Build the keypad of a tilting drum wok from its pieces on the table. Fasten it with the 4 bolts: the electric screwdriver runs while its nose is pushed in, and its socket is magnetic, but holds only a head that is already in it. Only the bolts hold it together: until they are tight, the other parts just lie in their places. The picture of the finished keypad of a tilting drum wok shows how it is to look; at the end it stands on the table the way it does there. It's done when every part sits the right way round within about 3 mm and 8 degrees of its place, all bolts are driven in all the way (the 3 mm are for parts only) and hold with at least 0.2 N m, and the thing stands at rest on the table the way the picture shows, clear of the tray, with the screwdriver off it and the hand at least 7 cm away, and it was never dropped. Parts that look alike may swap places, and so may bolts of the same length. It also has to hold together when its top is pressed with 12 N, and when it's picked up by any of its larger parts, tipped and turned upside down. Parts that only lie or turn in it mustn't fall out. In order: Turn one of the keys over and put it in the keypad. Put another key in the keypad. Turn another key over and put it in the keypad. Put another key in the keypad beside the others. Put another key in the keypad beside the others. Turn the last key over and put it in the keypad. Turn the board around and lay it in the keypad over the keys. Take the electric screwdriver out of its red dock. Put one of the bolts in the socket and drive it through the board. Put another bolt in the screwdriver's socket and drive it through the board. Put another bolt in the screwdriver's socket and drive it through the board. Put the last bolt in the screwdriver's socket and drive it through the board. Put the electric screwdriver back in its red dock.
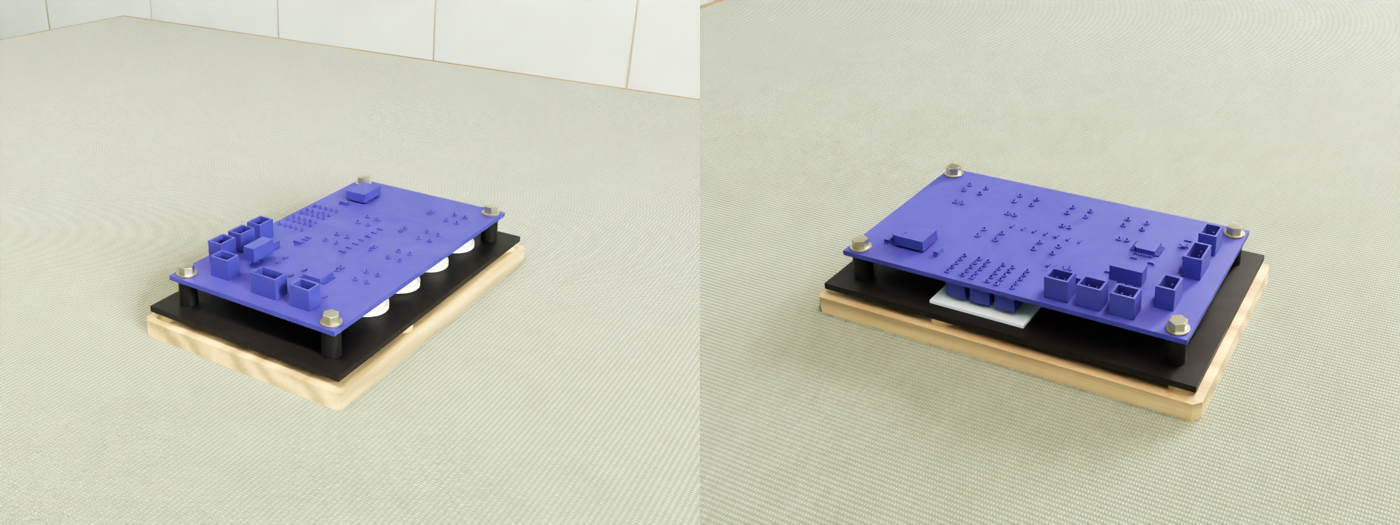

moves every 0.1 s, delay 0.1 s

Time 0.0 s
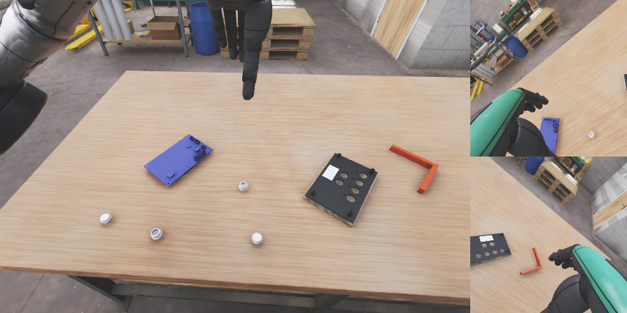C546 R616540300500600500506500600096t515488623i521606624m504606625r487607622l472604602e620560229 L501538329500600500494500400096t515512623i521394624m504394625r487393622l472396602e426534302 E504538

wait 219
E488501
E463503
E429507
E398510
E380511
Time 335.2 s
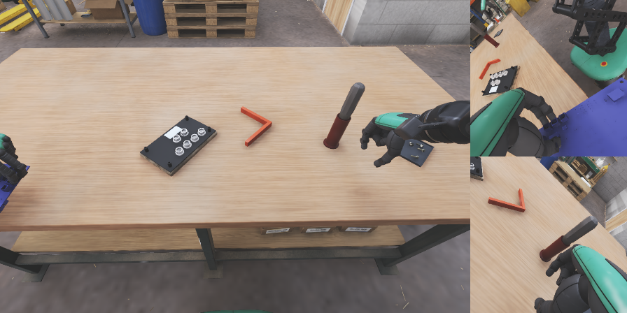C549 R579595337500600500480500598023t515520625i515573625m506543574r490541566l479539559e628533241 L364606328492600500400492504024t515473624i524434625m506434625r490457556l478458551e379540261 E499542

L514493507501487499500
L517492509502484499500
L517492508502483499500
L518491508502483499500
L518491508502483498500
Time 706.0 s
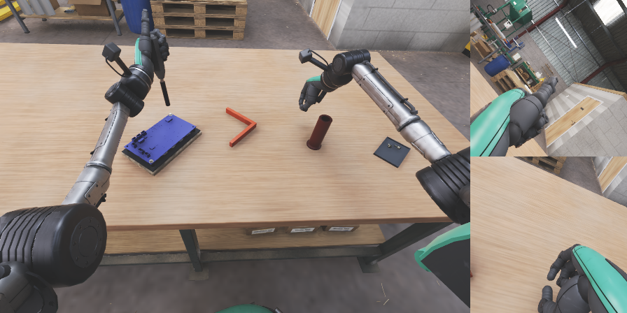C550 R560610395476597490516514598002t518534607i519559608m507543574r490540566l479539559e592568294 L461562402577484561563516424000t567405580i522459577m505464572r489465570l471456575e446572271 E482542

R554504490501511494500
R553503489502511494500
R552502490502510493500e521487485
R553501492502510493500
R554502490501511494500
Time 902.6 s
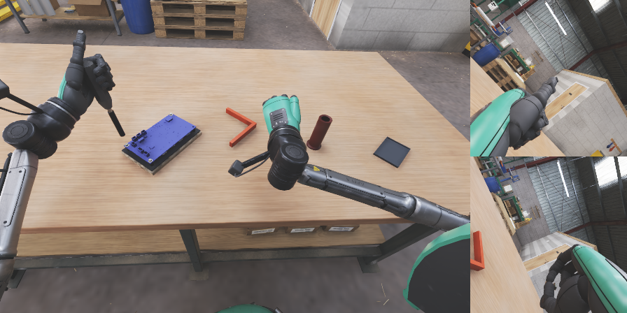C550 R530589357540561569466440573000t518540605i519554607m506545563r490543556l478542551e600578277 L438562364587486547549518415000t567405580i522461574m505466569r489468567l471457574e421594240 E482542

R474499497502493488500
R474499496501493489500e486505510
R474500495501493489500
R474499494501493489500
R474498494501493489500
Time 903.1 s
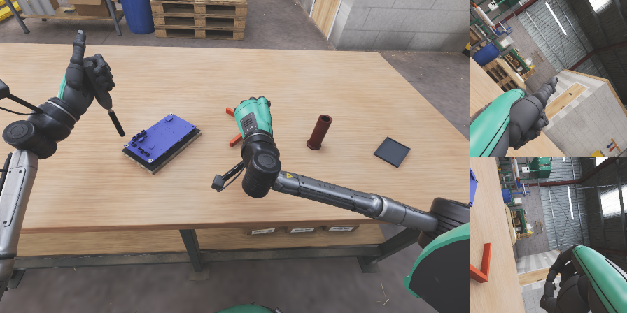C550 R516588355543550575446448566000t518540605i519554607m506545563r490543556l478542551e591582282 L438562364587486547549517415000t567405580i522461574m505466569r489468567l471457574e421594240 E482542

R475498495501494488500
R475500495502494488500
R474501495501494489500
R474502496501494489500
R474502496501495488500e481502510 L501499499
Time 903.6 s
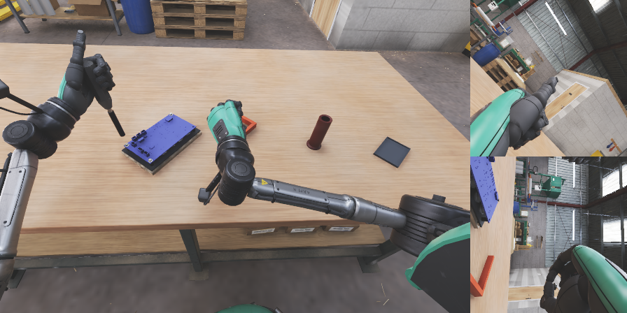C550 R502587352544539581429460558000t518540605i519554607m506545563r490543556l478542551e582586285 L438562364587486547549517415000t567405580i522461574m505466569r489468567l471457574e421594240 E482542

R475504495501495487500 L502498499
R474505494501496487500 L504496499499501500500
R473506494500497488500 L507493499
R472507495500497488500 L513488498498501499500
R473508496500497487500 L519484497497502499500
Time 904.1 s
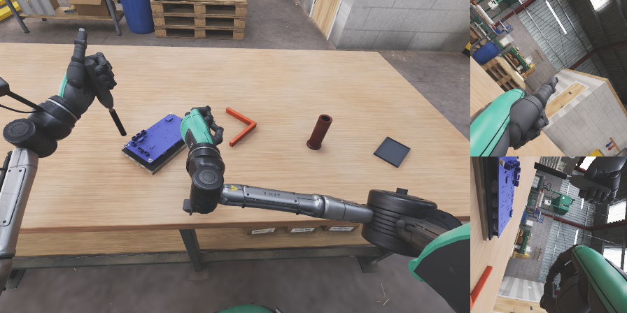C550 R488589350546527585418477552000t518540605i519554607m506545563r490543556l478542551e571588289 L440561363587486547548517414000t567405580i522461574m505466569r489468567l471457574e420594239 E482542

R474509495501497487500 L525479495496503498500
R475508494501497488500 L529475494496503498500
R475508494500497488500e477499504 L534473494496502498500e489491505
R476508495500498488500 L537474494495503498500
R478507496501498488500 L536475494495503497500
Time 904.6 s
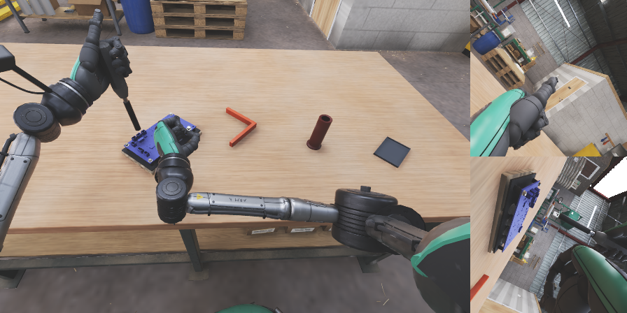C550 R475593348547515587412497547000t518540605i519554607m506545563r490543556l478542551e557589291 L453550361589485544545509411000t567405580i522461574m505466569r489468567l471457574e414591240 E482542

R480505496500498490500 L532479495496502498500
R483502497500498492500 L525484496497501499500
R486502497500498493500 L519489496498501499500
R490501498500499495500 L512495496
R493500500500499497500 L507499498499500500500
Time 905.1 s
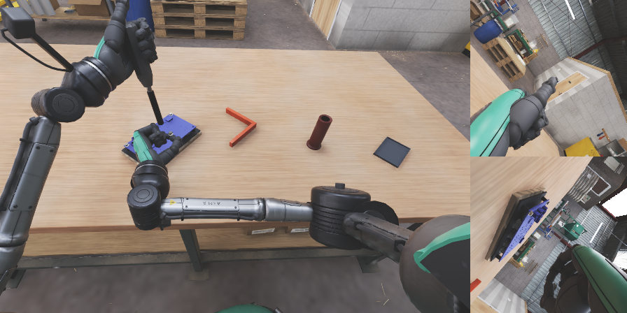C550 R465596346546506589412512545000t518540605i519554607m506545563r490543556l478542551e547588291 L468541359590484541542502409000t567405580i522461574m505466569r489468567l471457574e421592244 E482542

R496499500 L504501499
Rt502512494 L502501499
R500499499 L501501499
hold
hold
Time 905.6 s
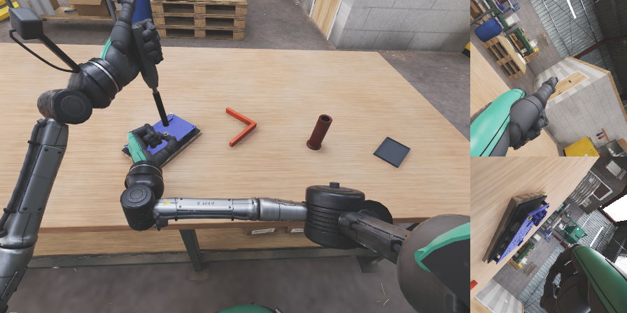C550 R462596346545504589412514544000t518540606i519554607m506545563r490543556l478542551e545588292 L470541358589484542542501409000t567405580i522461574m505466569r489468567l471457574e423593244 E482542

Rt502512493
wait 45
L500499499500501500500
R500500500499500499500 L500499498500502500500
R500500499498501499500 L500500496500504500500
R500500499497501499500 L500500493500506500500
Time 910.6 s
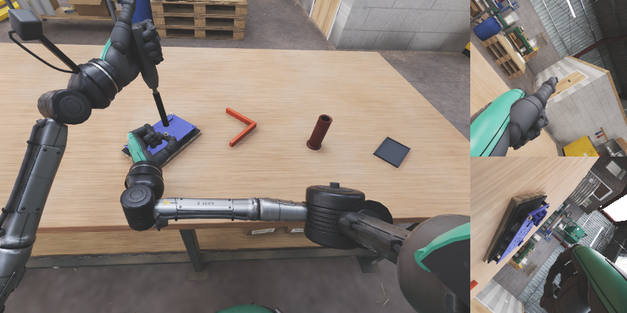C550 R462596346545505589412515544000t518540606i519554607m506545563r490543556l478542551e545588292 L470541358590483540541501409000t567405580i522461574m505466569r489468567l471457574e422592244 E482542

R500500499497500499500 L499500491501508500500
R500499499498500499500 L499500490501510499500
L499501492501508499500
R500500500499500500500 L500501494500506500500
R501499500 L500500496
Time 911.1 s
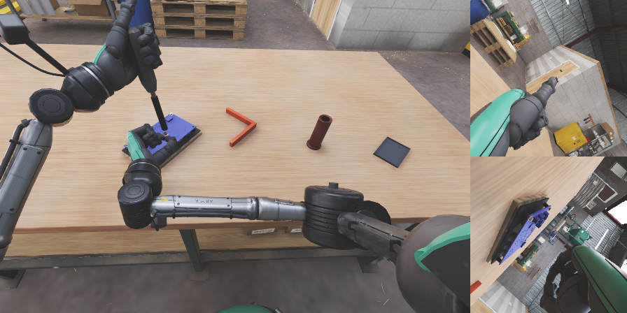C550 R462596346546507588412518544000t518540606i519554607m506545563r490543556l478542551e545588291 L470542354594481528529501404000t567405580i522461574m505466569r489468567l471457574e415590243 E482542

hold
hold
L500499499500501500500
hold
hold
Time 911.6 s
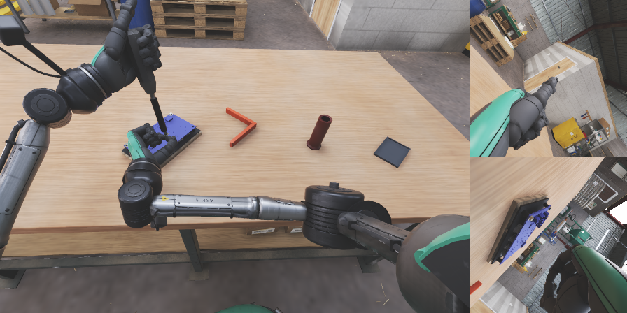C550 R463596346546508588412518544000t518540606i519554607m506545563r490543556l478542551e545588292 L470542352595481525525501403000t567405580i522461574m505466569r489468567l471457574e414590242 E482542

hold
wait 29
R500499499500501500500
R499497499
R499496499500501500500
R500496499
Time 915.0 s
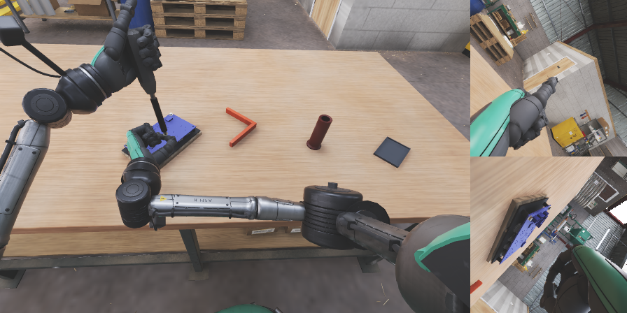C550 R462595346547508588413519545000t518540606i519554607m506545563r490543556l478542551e544588291 L470542352595481524525501403000t567405580i522461574m505466569r489468567l471457574e415590242 E482542

R500497500
R499497500
R500498501
hold
R501499501499500500500
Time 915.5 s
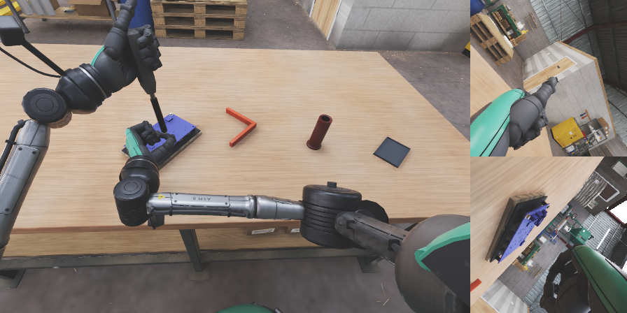C550 R462594346547508588413519545000t518540606i519554607m506545563r490543556l478542551e544588292 L470542352595481524525501403000t567405580i522461574m505466569r489468567l471457574e415590242 E482542

R501500501498500501500
R500500500496501502500
R500499499493502504500
R499498499490502505500
R499497499489501506500
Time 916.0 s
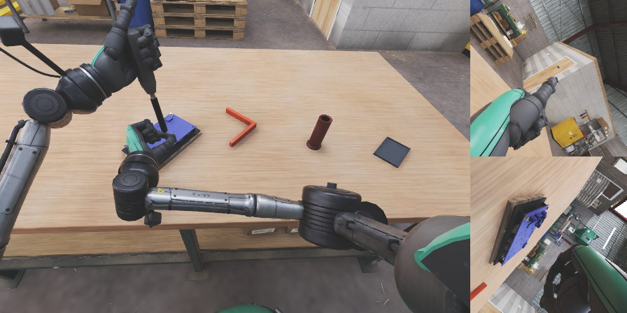C550 R462595346548517586413519545000t518540606i519554607m506545563r490543556l478542551e543588291 L470542352595481524525501403000t567405580i522461574m505466569r489468567l471457574e415590242 E482542

R500497499491501505500e498499502
R500497499493501504500t502512493
R500497499496501502500
R499497499
R500497499502500499500
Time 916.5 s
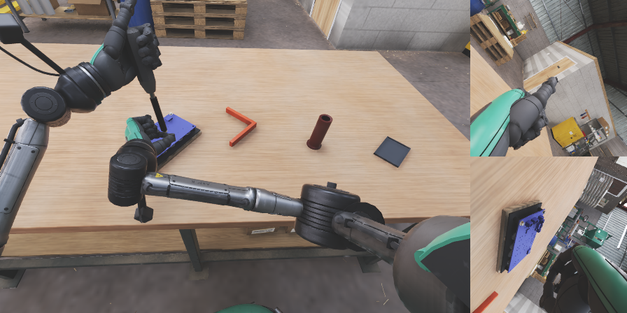C550 R462594345548531582412519544000t518540606i519554607m506545563r490543556l478542551e542588291 L470542352595481524525501403000t567405580i522461574m505466569r489468567l471457574e414589242 E482542

R500498500
R500499500502500499500
hold
hold
hold
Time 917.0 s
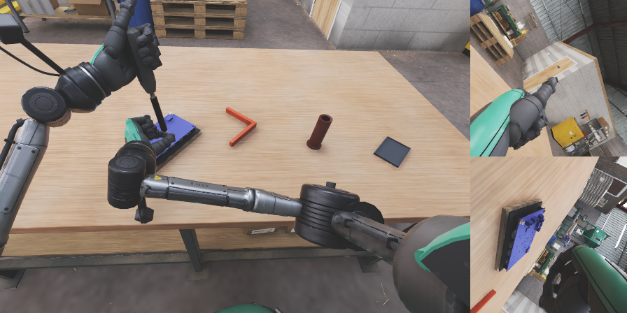C550 R462594345548528583413519545000t519540606i519554607m506545563r490543556l478542551e542588291 L470542352595481524525501403000t567405580i522461574m505466569r489468567l471457574e414589242 E482542

hold
hold
hold
hold
hold
hold
hold
hold
hold
hold
hold
Rt500512493
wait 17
R500500500
R500501500
hold
R500501500
hold
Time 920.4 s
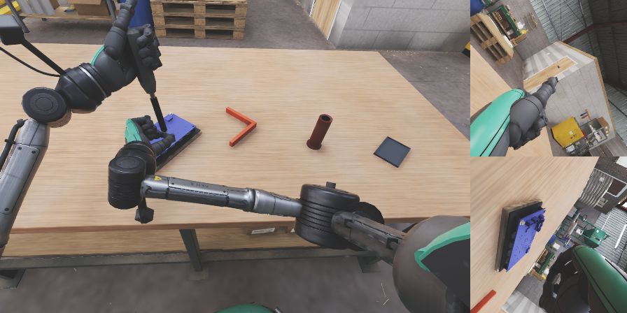C550 R462594345548528583413519545000t519540606i519554607m506545563r490543556l478542551e542588291 L470542352595481524525501403000t567405580i522461574m505466569r489468567l471457574e414590242 E482542

Rt500512493
hold
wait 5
R501500499
hold
hold
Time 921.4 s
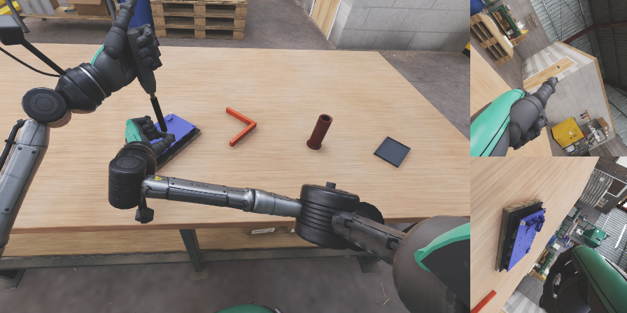C550 R462595346548528583413519545000t519540606i519554607m506545563r490543556l478542551e542588291 L470542352595481524525501403000t567405580i521461574m505466569r489468567l471457574e414590242 E482542

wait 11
L500497499
L500494500
L500493501
L500494505
L500495507
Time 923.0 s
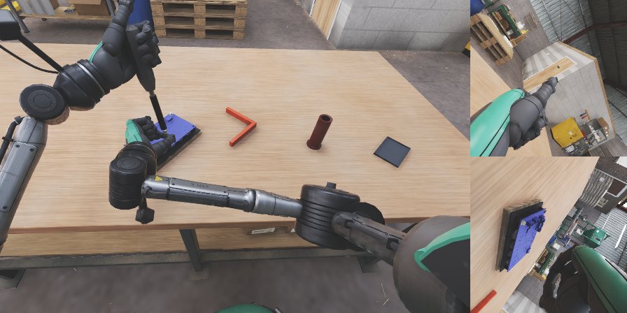C550 R462595345548528583413519545000t519540606i519554607m506545563r490543556l478542551e542588291 L470540352595481524525501403000t567405580i522461574m505466569r489468567l471457574e414589243 E482542

L500496507
R500500500 L500498504
L500498502
hold
Rt499512493
